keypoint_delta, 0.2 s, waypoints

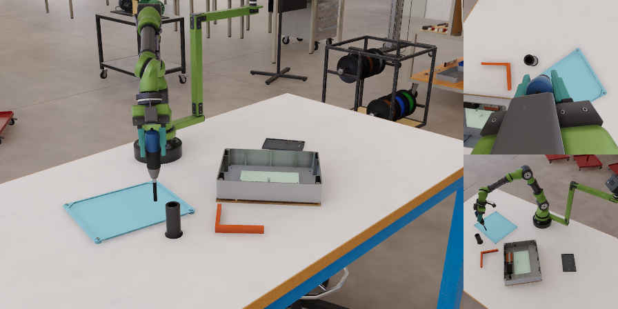R -203 583 1396, 7 92 -39, -99 1 -16, 42. Camera 803, 0 39 92, 100 0 0

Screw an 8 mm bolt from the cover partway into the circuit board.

R450502503491500497510500502
